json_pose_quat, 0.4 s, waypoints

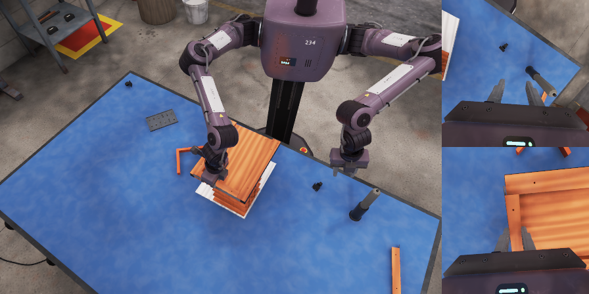R 599 -240 185, -3 -5 -100, -94 34 1, 24. L 525 205 257, -1 12 -99, -3 99 12, 45. Base. Camera 1104 -83 1186, -55 -14 -83, -19 98 -4
{"right": {"position": [0.599, -0.240, 0.185], "rotation": [0.025, 0.573, -0.819, 0.013], "gripper": 0.024}, "left": {"position": [0.525, 0.205, 0.257], "rotation": [0.002, 0.017, -0.998, -0.062], "gripper": 0.045}, "base": [0.000, 0.000, 0.000]}

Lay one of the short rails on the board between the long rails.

{"right": {"position": [0.599, -0.239, 0.181], "rotation": [0.009, 0.574, -0.819, 0.004], "gripper": 0.001}}
